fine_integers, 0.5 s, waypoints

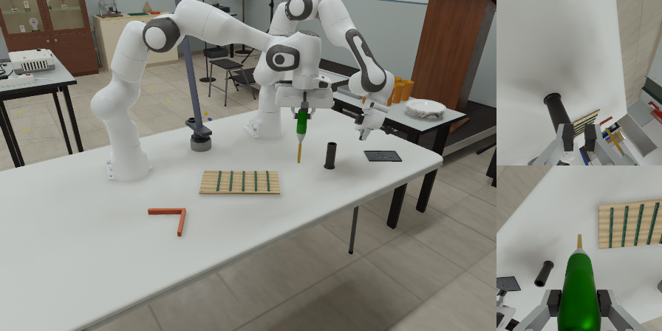R 519 161 301, 0 0 -100, -64 -77 0, 36. L 545 485 141, 19 -55 -81, 77 -43 47, 11. Camera 1429 -676 786, -73 48 -49, 55 83 0
51899,16060,30128,-29514,10692,-14,3613,54499,48534,14141,22377,11735,-1182,1082

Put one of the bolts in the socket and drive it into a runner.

51915,16039,30248,-29517,10697,-14,39,52294,58878,8590,28306,8211,82,1082
